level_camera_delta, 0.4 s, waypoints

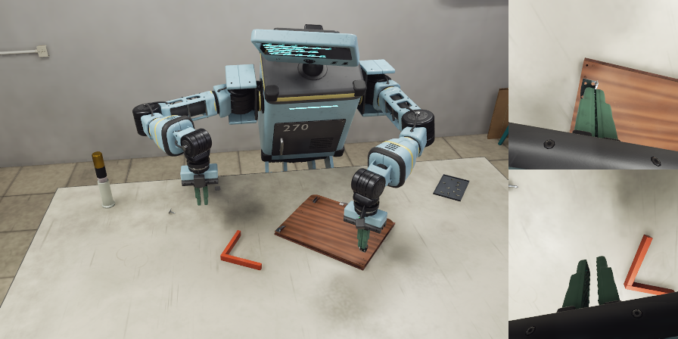R -190 862 1233, 0 100 0, 100 0 7, 11. L 292 920 1078, 1 100 -1, -82 2 57, 0. Base. Camera 995, -2 52 85, 100 3 0

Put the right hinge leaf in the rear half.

R501500499500501500500 L498538490498498497499 B499500500
